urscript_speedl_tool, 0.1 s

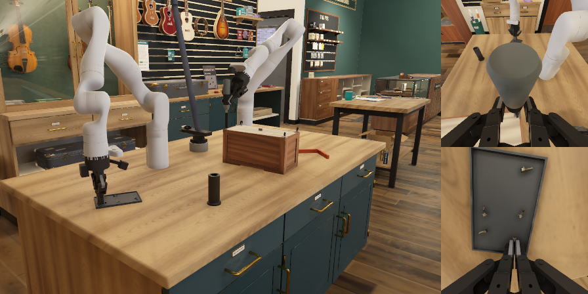R -389 436 1057, 0 100 0, 52 0 -86, 2. L 35 167 1565, -48 64 -60, -77 2 64, 30. Camera 464, 0 24 97, 100 -1 0

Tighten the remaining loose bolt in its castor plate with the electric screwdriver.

speedl(in_tool([0.000, 0.000, 0.000, 0.00, 0.00, 0.00]), a=5) # right
rq_move(250) # right
speedl(in_tool([0.000, 0.000, 0.000, 0.00, 0.00, 0.00]), a=5) # left
rq_move(255) # left
